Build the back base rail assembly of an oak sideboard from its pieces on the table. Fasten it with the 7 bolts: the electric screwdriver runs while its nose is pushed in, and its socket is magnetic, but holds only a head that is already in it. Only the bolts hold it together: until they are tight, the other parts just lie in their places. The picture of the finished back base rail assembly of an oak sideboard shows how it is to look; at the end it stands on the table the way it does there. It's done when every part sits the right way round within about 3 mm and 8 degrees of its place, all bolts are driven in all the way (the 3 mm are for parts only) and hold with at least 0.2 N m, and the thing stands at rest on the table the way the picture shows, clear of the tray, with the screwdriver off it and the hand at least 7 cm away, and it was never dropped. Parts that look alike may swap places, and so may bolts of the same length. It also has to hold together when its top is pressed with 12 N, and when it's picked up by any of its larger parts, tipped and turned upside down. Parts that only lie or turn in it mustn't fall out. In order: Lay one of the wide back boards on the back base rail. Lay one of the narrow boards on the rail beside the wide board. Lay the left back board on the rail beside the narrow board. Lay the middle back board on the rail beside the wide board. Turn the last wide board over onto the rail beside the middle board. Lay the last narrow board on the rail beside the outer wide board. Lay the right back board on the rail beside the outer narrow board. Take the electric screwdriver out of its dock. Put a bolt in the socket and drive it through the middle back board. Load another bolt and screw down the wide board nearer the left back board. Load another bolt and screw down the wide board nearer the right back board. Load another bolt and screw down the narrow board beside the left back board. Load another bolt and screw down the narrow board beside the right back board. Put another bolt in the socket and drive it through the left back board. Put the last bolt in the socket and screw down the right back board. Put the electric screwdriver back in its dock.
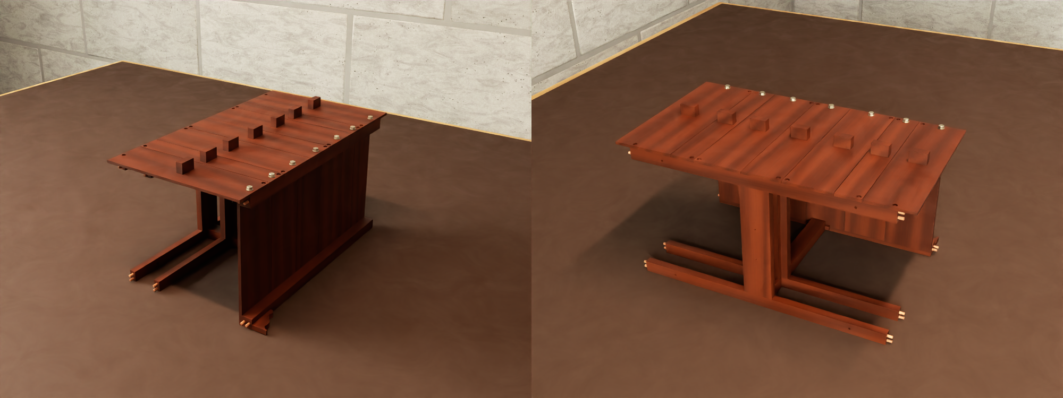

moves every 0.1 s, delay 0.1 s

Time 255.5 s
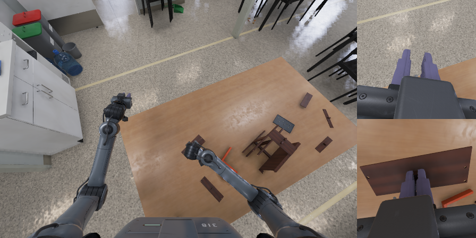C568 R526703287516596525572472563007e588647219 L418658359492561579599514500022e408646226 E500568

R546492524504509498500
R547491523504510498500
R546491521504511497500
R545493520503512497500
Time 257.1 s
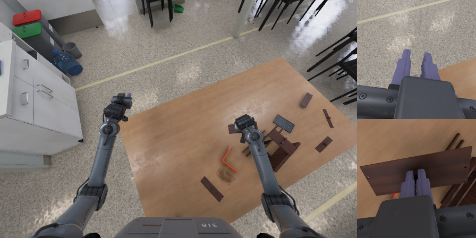C568 R605689315543589514590458494007e595643220 L418658359492561579599514500022e408646226 E500568

R548487500502514501500
R548487499502514502500
R547487499502514502500
R545488499502514503500
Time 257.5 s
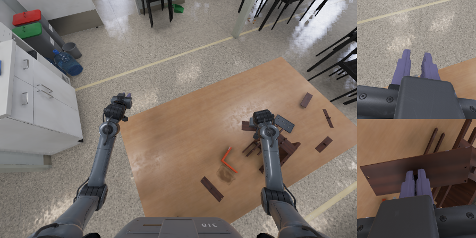C568 R624684315543590508589460475007e595643223 L418658359492561579599514500022e408646226 E500568

R546489497502514504500
R547490494503514505500
R546490493503513505500
R543490493502513506500
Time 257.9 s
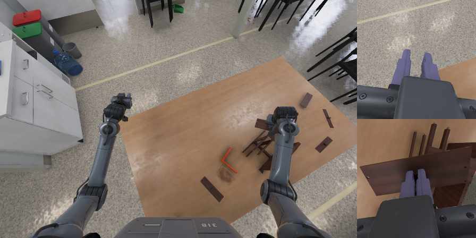C568 R647678314536593502583469453007e597640232 L418658359492561579599514500022e408646226 E500568

R540493493502513508500
R538498493503513509500
R537502491502513510500
R535503490502512511500
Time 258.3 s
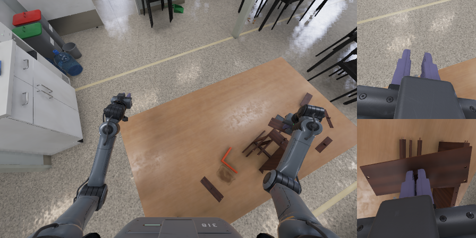C568 R662676312526597500576480439007e600636239 L418658359492561579599514500022e408646226 E500568

R530507489502511512500
R524512488502510512500
R517517490502508510500
R511519494502506507500
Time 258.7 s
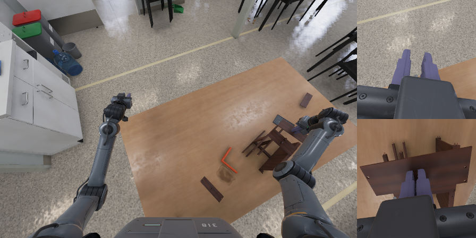C568 R676679308507600500567495426007e607626247 L418658359492561579599514500022e408646226 E500568

R506516497501503504500
R503511498
R502506499
hold
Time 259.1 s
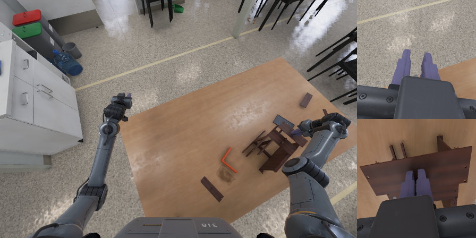C568 R680686306500600501563501422007e612621250 L418658359492561579599514500022e408646226 E500568

hold
hold
hold
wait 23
R500502500
